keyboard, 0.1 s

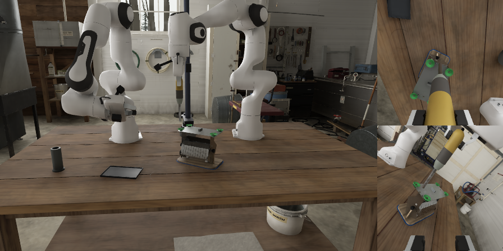R -233 232 1078, 99 12 9, 15 -58 -80, 34. L -40 119 1142, 1 100 0, 3 0 100, 32. Camera 473, 0 27 96, 100 -1 0

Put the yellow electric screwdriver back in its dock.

R> d3 r3 w1 k8 q1 l1 z4 L> a15 f2 s12 q1 x31
